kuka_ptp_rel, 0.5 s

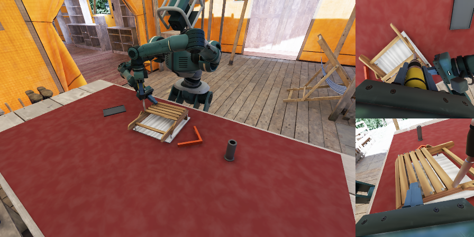R joints 42 52 -66 124 -87 39 -42, 335 -18 95, 0 87 -49, 100 0 0, 0. L joints 116 9 -108 90 -64 78 29, 426 -24 210, 1 0 -100, -71 -70 0, 34. Torso joints 329. Base. Camera 992 627 598, -67 -48 -57, -57 82 -2

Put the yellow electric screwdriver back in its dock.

R: PTP_REL {A1 -0.01, A2 0.05, A3 -0.03, A4 0.17, A5 -0.20, A6 -0.06, A7 0.16}
R: GRIP(1.0)
L: PTP_REL {A1 1.78, A2 0.12, A3 0.07, A4 -0.07, A5 1.69, A6 0.58, A7 -0.51}
L: GRIP(0.0)
